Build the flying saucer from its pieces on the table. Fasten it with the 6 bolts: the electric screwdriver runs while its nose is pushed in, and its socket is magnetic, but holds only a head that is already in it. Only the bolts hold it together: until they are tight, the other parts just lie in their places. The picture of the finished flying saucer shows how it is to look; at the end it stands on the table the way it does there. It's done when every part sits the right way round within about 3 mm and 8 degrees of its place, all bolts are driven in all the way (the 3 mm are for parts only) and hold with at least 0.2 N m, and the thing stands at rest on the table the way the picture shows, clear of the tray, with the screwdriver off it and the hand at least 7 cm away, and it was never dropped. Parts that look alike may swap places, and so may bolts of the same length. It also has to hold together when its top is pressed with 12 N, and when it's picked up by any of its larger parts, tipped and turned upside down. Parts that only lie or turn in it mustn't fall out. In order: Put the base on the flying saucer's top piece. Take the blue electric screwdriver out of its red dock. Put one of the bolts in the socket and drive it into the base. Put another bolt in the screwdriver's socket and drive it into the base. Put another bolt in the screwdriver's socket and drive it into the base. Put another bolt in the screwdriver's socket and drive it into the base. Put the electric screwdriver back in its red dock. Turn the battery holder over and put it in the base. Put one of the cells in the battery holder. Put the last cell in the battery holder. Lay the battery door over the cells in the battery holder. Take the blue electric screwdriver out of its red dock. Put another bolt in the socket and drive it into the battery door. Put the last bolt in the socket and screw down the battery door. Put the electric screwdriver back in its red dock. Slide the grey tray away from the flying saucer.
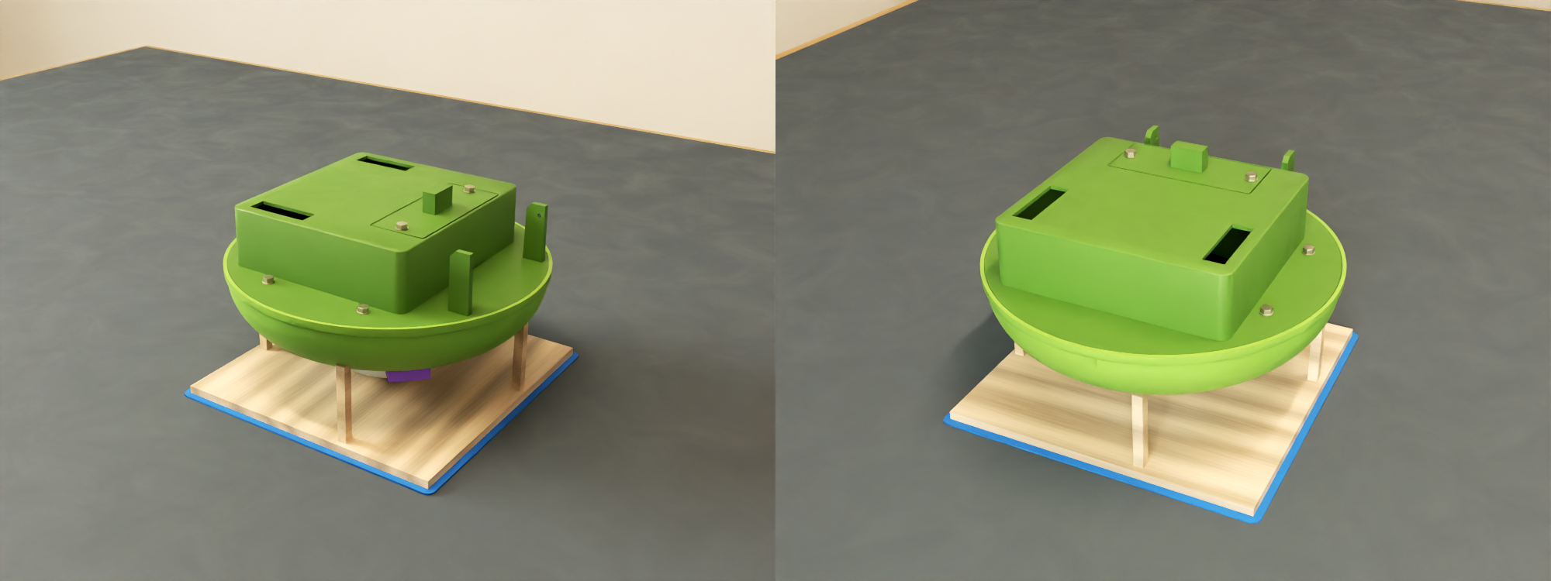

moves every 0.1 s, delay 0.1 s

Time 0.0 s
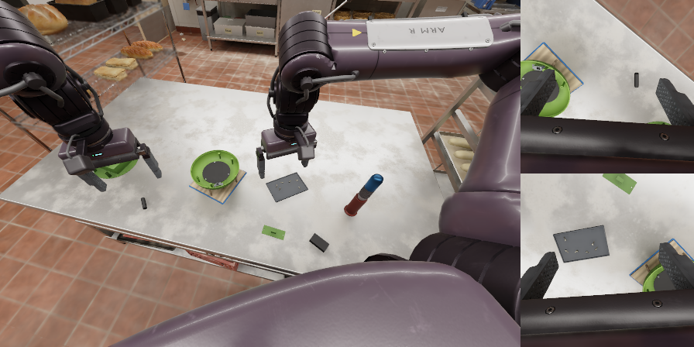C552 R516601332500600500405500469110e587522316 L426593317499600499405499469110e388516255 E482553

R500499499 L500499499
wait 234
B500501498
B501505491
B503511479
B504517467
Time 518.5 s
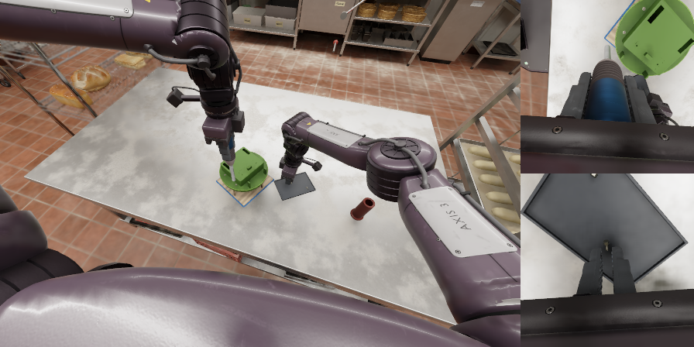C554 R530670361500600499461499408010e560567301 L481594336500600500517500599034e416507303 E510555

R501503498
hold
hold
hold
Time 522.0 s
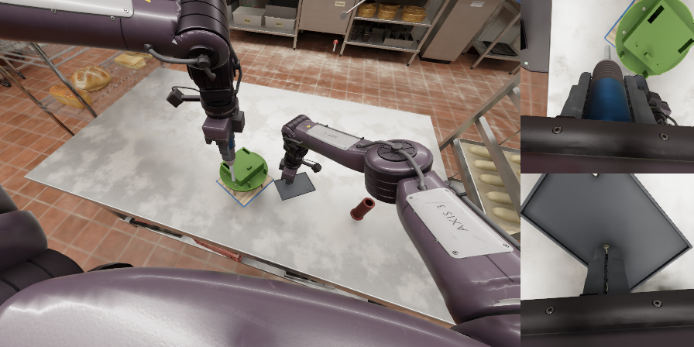C554 R530672361500600500462500407002e560568301 L481594336500600500517500599034e416507303 E510555

R500494496500497502500 L514496509
R498490496501491504500 L523496516
R496488494502483507500 L531495520
R493487491504473511500 L536495523
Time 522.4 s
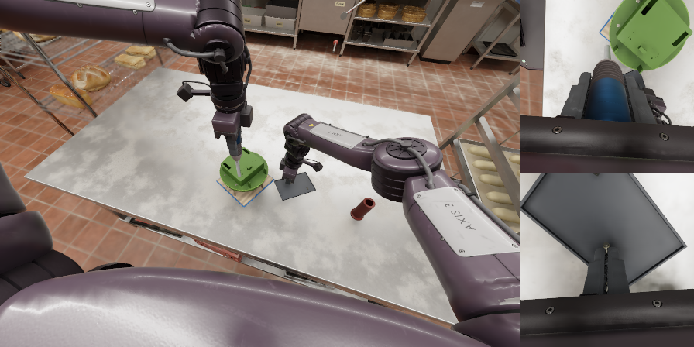C554 R530669360498600500468500405002e565567301 L487594340500600500517500599034e423507305 E510555

R490486490507466513500 L536497520
R489487490510461514500 L530501511
R488487490512459515500e530488493 L521504501e523503505
R487487489515459515500 L513507493
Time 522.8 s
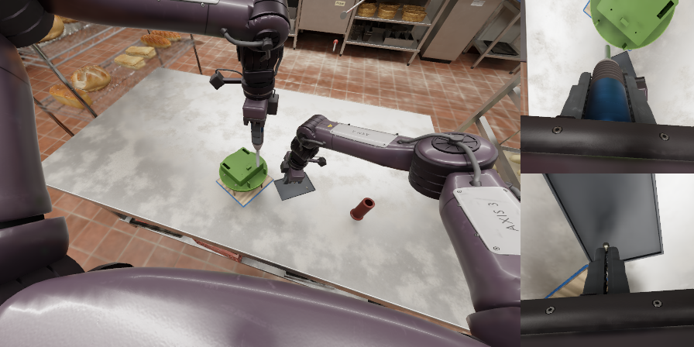C555 R525664357478598504517508402002e579562298 L501593349499600500517500599034e438508310 E510555

R487486489518460514500 L507507489
R487486490521462514500 L503505490
R487486490523463514500 L501503494
R488486490525464513500
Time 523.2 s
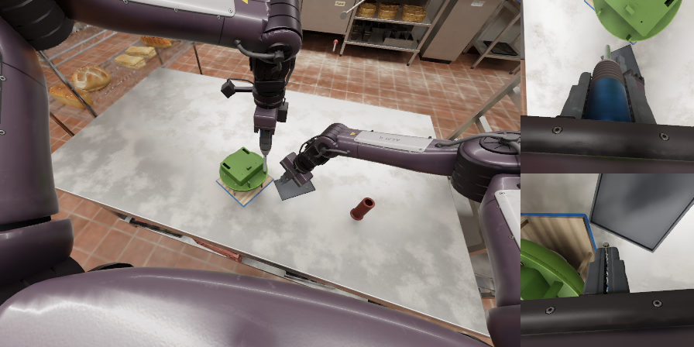C554 R519658353454588509564540435002e592558294 L505597346500600501517499599034e441509311 E510555

R489486490528466512500
R488486489531468512500e514499491
R488486489533469512500
R489485490534471511500
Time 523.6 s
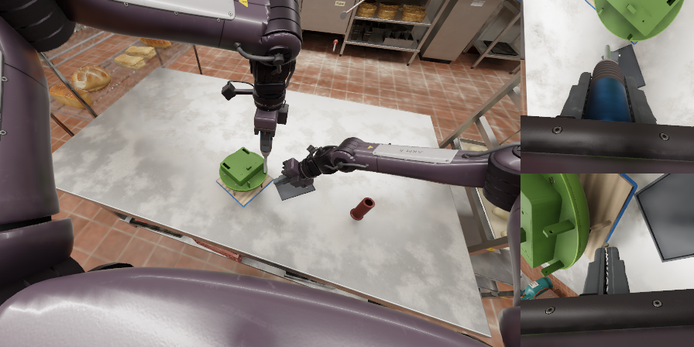C554 R514652348433573513573568497002e600556289 L505597346500600500517500599034e441509311 E510555

R489485489535473511500
R488485489537476511500e509514491
R489485490539479511500
R489484489541480510500
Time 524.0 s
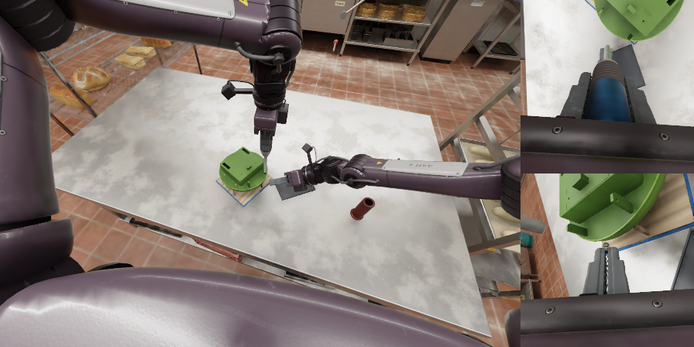C554 R509645344416552515550562560002e605558285 L505597346500600501517500599034e441509311 E510555

R490484490540483509500e503518492
R491487490536487509500
R494490493530492507500
R495493495521495505500
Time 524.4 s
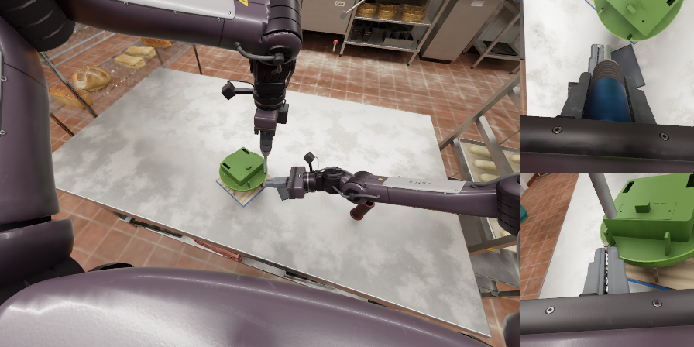C554 R505640340406530517523519595002e607566282 L505597346500600501517499599034e441509311 E510555

R496495496512497503500
hold
hold
hold
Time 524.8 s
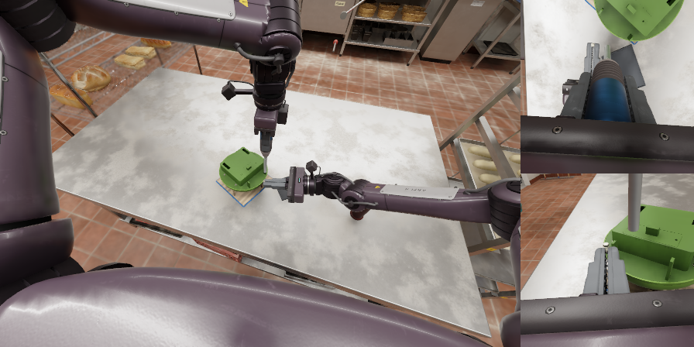C554 R503638339404521517518500598002e606568281 L505597346500600501517500599034e441509311 E510555

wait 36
L499498498
L499499493
L499500488
L498502485
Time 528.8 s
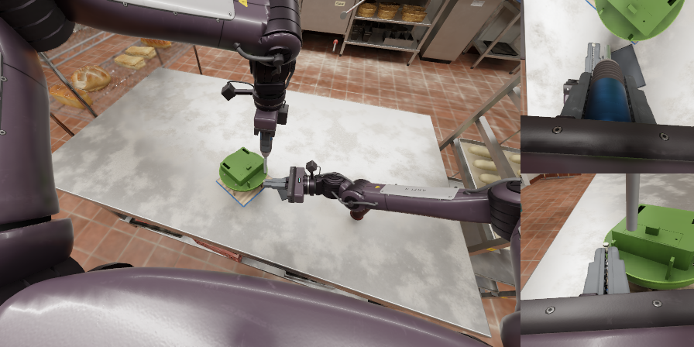C554 R503638339404521517518500598002e606568281 L505597345500600501517500599034e440509311 E510555

L497503485
L498504489
L499504494
R500499500 L499503497
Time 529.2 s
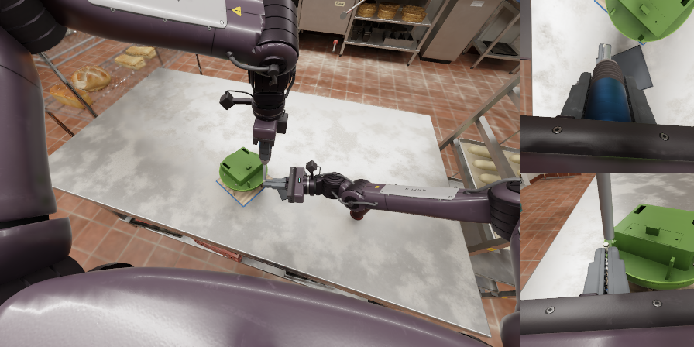C554 R503638339404521517518500598002e606568281 L505599340500600501517499599034e438510312 E510555

L499502498
hold
L499499499
L499499499
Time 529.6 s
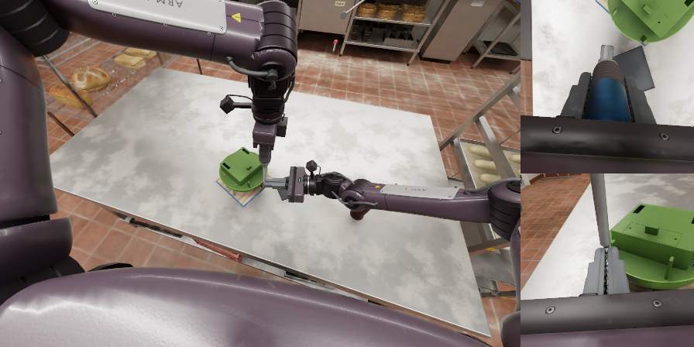C554 R503638339404521517518500598002e606568281 L505601339500600501517499599034e437510312 E510555

L499499498
L499499497500503500500
L500499497500506500500
L501499499500511500500e505497498
L500500500500515500500
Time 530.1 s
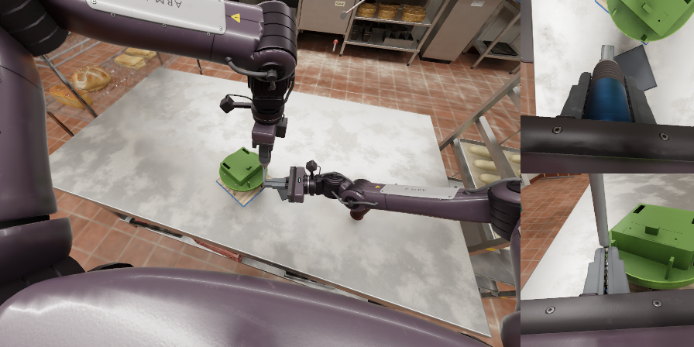C554 R503638339404522517518500598002e606568281 L505601339500600501521499598034e438510312 E510555

L499500500500518500500
L498500499500521500500
L498500498500524500500
L498500498500526500500e504494497
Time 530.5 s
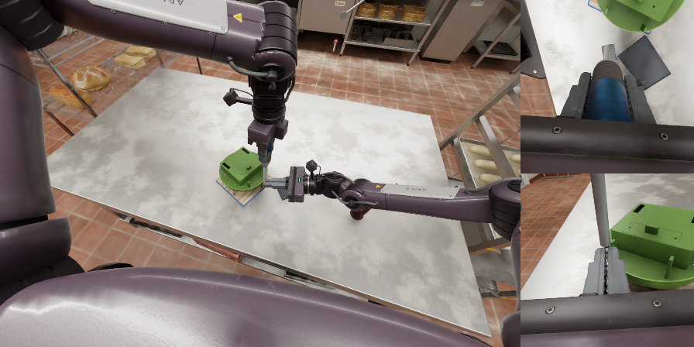C554 R503637339404522518518500598002e606568281 L505600339500600500547500588034e438508311 E510555

L499500498500527500500
L499500497500527500500
L499500498500527500500
L499499498500527500500
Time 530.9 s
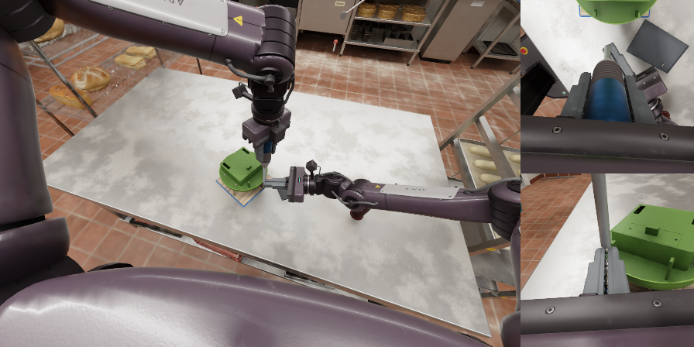C554 R503637339404521517518500598002e606568281 L505601339500600500578500562034e439506309 E510555

L499499498500527500500e506493496
L499499498500527500500
L499499498500527500500
L499499499500527500500
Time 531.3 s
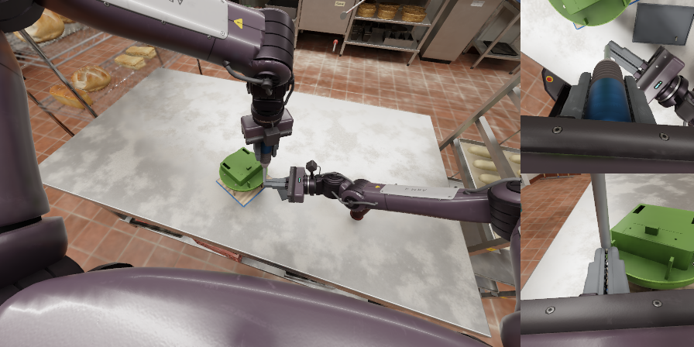C554 R503638339404521517518500598001e606568281 L504601339500600500597500525034e441503307 E510555

L499499499499527500500
L499499499500527500500e506494495
L499499499500527500500
L498498499500527500500e503499499
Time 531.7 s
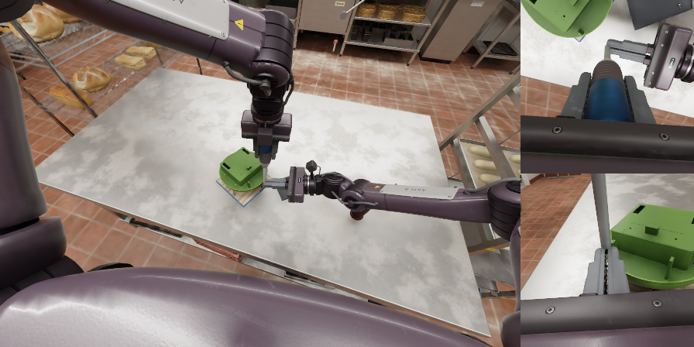C554 R503638339404521518518500598001e606568281 L504601339500600500599500483034e442500305 E510555

L499498499500526500500
L499499499500525500500e502501501
L499499499500522500500
L499499499500517500500e500503502
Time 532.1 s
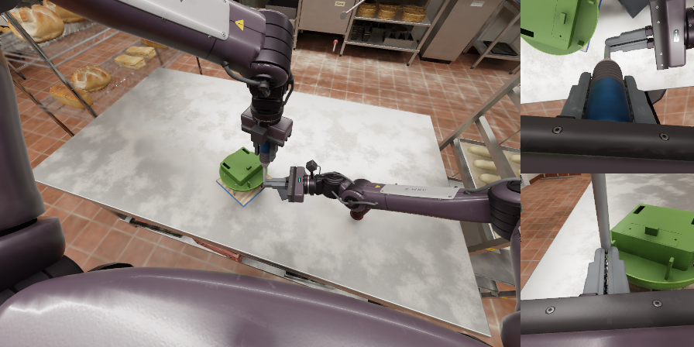C554 R503637339404521518518500598001e606568281 L504601339500600500584500446034e443499304 E510555

hold
L498499498500498500500e498507506
hold
hold
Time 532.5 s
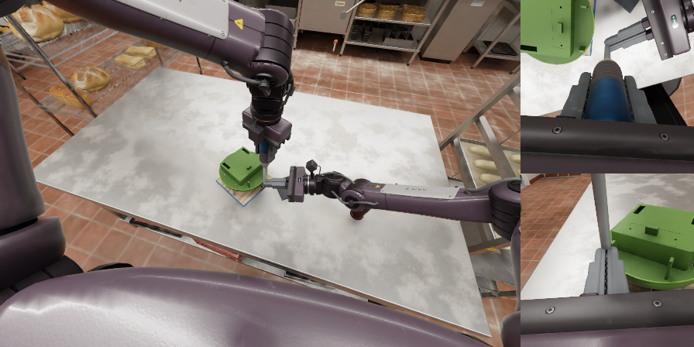C554 R503637339404521517518500598001e606568281 L504601339500600500576500435034e442500305 E510555

L499499499
hold
hold
hold
